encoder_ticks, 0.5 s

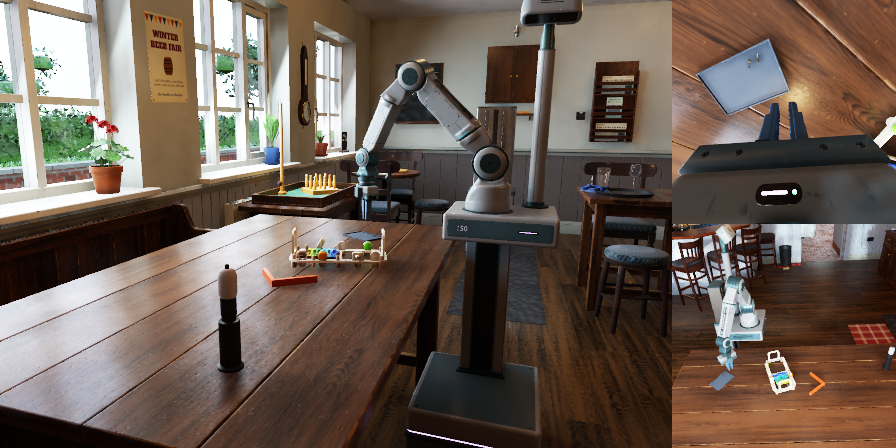R joints 86 37 -18 116 22 31 -69, -18 -445 97, 1 0 -100, 77 64 1, 12. Torso joints 531. Base. Camera 1813 111 444, -92 -34 -19, -35 94 0
3024,2465,1846,3368,2295,2395,1261,12,531,0,0,2048

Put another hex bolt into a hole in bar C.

3079,2536,1791,3317,2387,2404,1408,12,531,0,0,2048
